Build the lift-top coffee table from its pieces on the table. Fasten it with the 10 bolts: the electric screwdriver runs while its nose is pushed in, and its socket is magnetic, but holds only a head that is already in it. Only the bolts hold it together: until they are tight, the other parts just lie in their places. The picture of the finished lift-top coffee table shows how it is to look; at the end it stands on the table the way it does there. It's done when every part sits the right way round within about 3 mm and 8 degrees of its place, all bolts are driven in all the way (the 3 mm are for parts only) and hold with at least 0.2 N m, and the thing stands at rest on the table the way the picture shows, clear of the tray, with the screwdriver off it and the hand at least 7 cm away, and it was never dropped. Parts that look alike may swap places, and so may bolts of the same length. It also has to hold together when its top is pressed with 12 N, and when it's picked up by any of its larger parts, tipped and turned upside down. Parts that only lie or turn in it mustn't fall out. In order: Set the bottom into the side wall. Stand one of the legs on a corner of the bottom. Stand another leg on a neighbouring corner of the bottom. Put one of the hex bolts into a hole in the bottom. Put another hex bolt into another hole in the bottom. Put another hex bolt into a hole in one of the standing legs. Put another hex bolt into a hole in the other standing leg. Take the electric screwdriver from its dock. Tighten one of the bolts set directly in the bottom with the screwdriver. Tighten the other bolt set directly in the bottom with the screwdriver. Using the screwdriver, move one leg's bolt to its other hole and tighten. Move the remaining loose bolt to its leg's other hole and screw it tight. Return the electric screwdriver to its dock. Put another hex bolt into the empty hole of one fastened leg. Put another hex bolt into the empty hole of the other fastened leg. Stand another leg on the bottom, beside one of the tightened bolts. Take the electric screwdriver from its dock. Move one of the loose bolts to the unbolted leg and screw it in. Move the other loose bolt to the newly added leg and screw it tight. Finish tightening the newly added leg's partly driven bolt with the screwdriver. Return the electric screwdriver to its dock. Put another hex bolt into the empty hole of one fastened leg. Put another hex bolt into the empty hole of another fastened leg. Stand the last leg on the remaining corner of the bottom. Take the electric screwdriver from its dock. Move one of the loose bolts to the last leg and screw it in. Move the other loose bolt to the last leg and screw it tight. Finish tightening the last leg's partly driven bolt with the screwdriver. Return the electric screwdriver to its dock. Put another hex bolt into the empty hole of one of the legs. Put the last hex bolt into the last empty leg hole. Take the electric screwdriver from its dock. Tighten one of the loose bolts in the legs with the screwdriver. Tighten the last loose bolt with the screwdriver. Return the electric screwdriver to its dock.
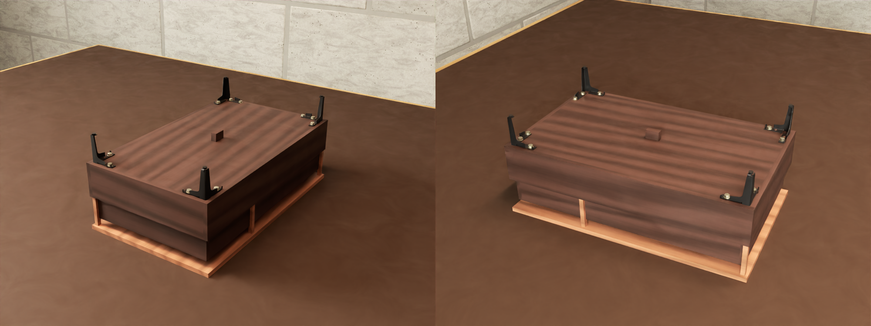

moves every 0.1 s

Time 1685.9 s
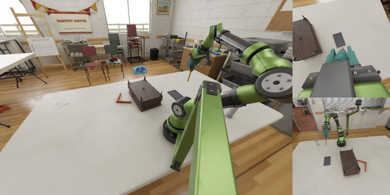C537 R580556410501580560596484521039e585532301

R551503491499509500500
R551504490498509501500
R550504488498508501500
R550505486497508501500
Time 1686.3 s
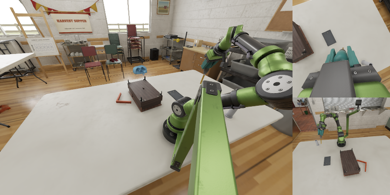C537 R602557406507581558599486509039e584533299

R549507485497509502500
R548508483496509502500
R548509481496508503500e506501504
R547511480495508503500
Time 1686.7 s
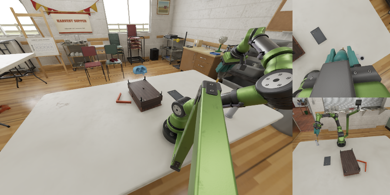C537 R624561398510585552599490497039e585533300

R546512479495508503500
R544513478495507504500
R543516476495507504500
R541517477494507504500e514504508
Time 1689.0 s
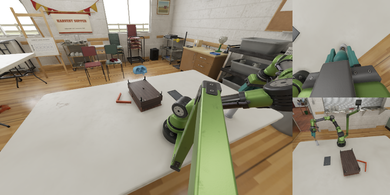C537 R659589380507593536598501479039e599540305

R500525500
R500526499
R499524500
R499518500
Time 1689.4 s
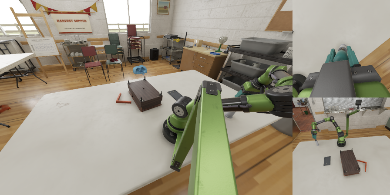C537 R659602380507593536598501479039e601544303

R500511500
R500505500
R500502500500500500531
hold
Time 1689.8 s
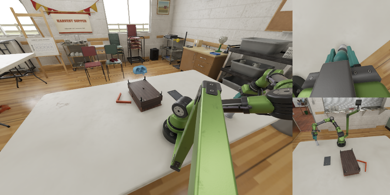C537 R659605380507593536598501479039e602546302

hold
hold
hold
hold
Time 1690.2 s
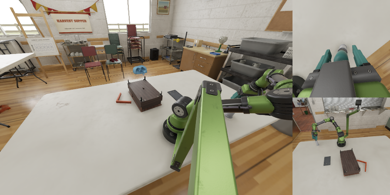C537 R659605380507593536598501479070e602546302

hold
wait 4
Re490476513
hold
hold
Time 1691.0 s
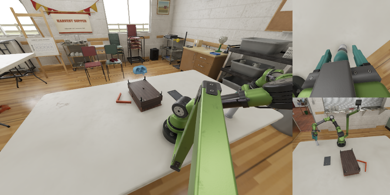C537 R659605380507593536598500479070e599539306

hold
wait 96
R499496498
R498485494
R498475490
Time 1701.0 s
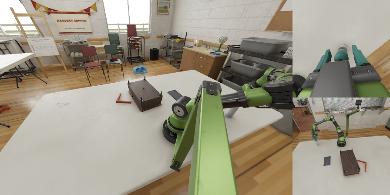C537 R658602379507593536598501479070e598539305

R499470488
R500467488500501499500
R502461491500504496500
R507458498499508491492
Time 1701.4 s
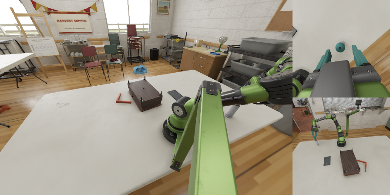C537 R658590375509593536597499477070e591533305

R517457510498514483500
R523457520499517477500
R519456527502517476500
R513455531505514477491e477478524
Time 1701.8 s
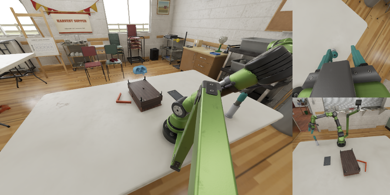C537 R666569382545585529584470455062e581522314

R508457534507510479500
R502460536508507480500
R495463538509505482500
R490466540510502484492
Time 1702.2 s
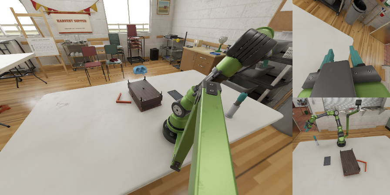C537 R667551397571564530567453442053e571514325

R487469542510499486500
R484473543510497487500
R481478543510496489500
R478482543509494491493
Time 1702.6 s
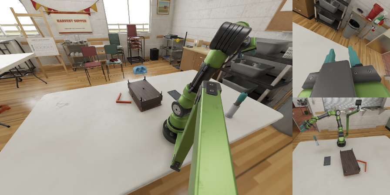C537 R661539415580544540559450437045e563510334

R474486544508492493500
R470491544508491495500
R467495543508491496500
R466499541507491497500
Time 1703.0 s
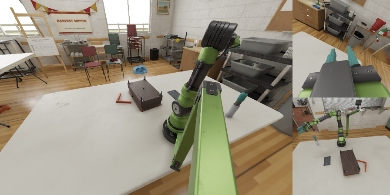C537 R648535434578531555563452438038e558509340

R464505540505490499500
R463509538504489501489
R462512537503488503500
R463515534501489504500
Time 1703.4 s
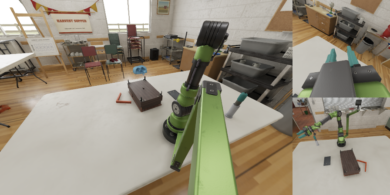C537 R632538451568528568572456446038e556509345

R463519531500489504500
R463523528500489505500
R462528524498490507500
R461533520496491507500
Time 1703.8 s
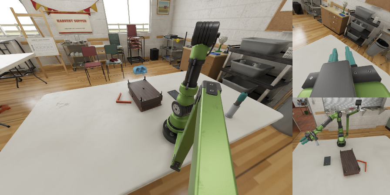C537 R619546462556532577582461457027e553509351

R462535518496491508500
R464536516495492509500
R466536513494493509503
R468536509493494508500e501502512
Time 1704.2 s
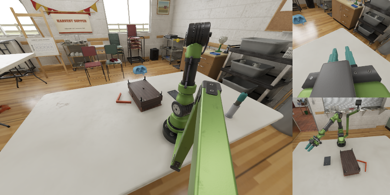C537 R602561470541543580590469470027e550510358

R470539504491495509500
R471542500489496510500
R469545498488496510495
R467548496488496511500
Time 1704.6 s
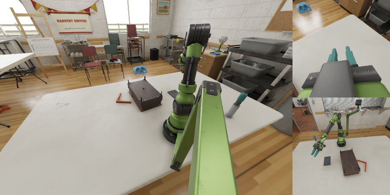C537 R588581472529560575596479480030e552511362

R468549493487497511500
R472547490486499510500
R474545485485501509500e494506517
R477544481484502509500e490506517
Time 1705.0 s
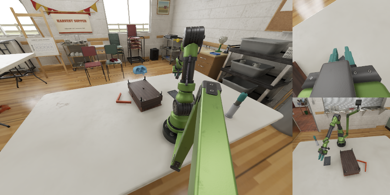C537 R576602467517577561598491484024e551513370

R478544478484503508500
R479544477484504508500e487509520
R481543477485503507500
R484539480487503506500
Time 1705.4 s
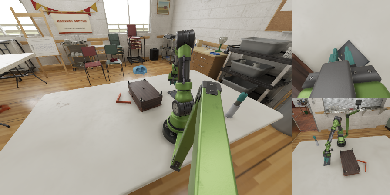C537 R566621458510591541598498481024e546517378

R491533488492502504500
R497526496
R500515499499500500500
hold
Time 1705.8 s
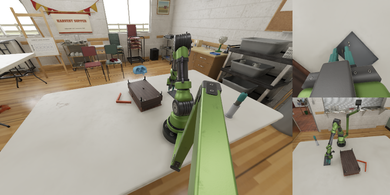C537 R564632455507594534598500479024e546520385

hold
hold
hold
R500500500
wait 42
R500500500500500500490
R500504500
R501509500501500500486
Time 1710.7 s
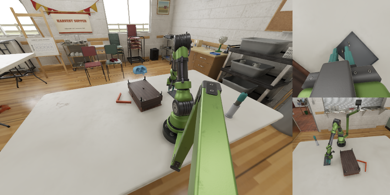C537 R564633455507594534598500479021e546521385

R502512500
R502511500
R500510500500500501500
R500508500
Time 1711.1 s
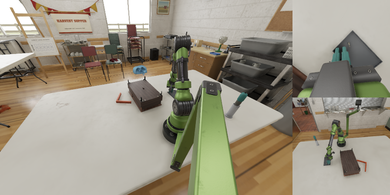C537 R565637455507594534598501479010e548523388

R500505500
hold
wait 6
R500501500500500500490
hold
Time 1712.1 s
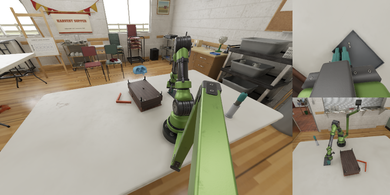C537 R565639455506594534598501479009e549523389

hold
hold
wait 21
R501498500
R503492500e495497496
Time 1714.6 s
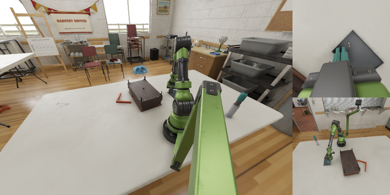C537 R565639455507594534598501479006e549523389

R507490499
R513495497
R515500496500500499500e504500500
R508501498
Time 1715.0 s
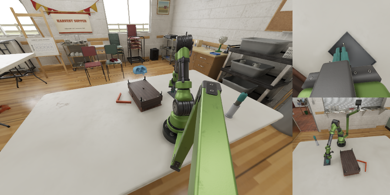C537 R570636453507594534598501479006e549522387

hold
hold
hold
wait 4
R500502500
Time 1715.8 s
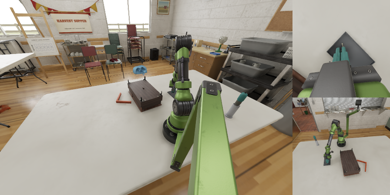C537 R570636453507594534598500479006e549522387

R500505500500501499500
R500506500
R500506500
hold
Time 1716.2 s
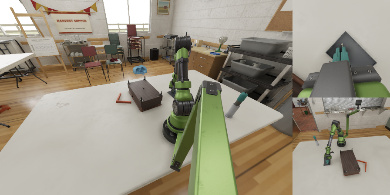C537 R570639453508594534598499478006e548523389

R500501500500500500515
R500500500500500500504
hold
hold
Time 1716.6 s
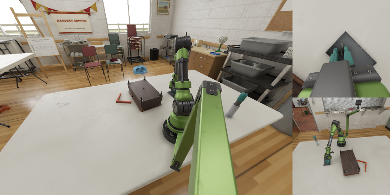C537 R570638453508594534598499478018e549523389

hold
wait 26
R500500500500500500505
R500496499499500500500
R500491498498499501513
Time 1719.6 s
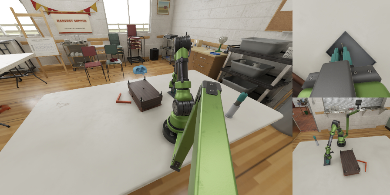C537 R570638453508594534598499478015e548523389

R499489494493498503500
R498491489488498504500e490500499
R497493488487498504500
R497494489487499502500
